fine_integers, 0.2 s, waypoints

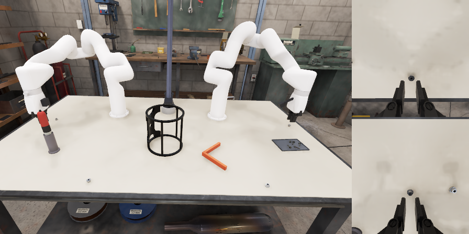R 274 -681 68, 0 0 -100, -100 0 0, 18. L 171 760 67, 0 0 -100, -100 0 0, 22. Camera 1145 40 559, -89 1 -46, 0 100 3
27383,-68116,6807,-22208,22207,63,1775,17092,75984,6666,22191,-22226,-19,2166

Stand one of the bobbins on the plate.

27384,-68118,6559,-22212,22203,62,1775,17078,75985,6668,22192,-22224,-19,2166
